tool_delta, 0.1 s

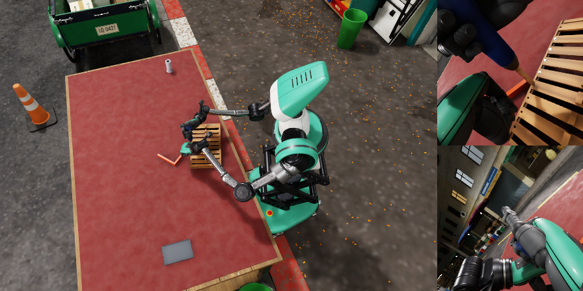R -175 1352 983, 19 -8 -98, -98 -5 -18, 0, tips 66 95 80, 21 46 82, 5 41 79, -12 38 73, -29 45 75. L -192 1517 975, 0 100 0, 82 0 -57, 0, tips 21 -44 80, 17 -47 124, 6 -43 74, -9 -40 66, -23 -39 60. Base. Camera 1579, -1 83 56, 100 2 0

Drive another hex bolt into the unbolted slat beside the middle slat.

R500500500500499500500t498501500i500500496m500501494r500501495l500499498 L500500500t499500501i500498500m500500500r500500500l500500500
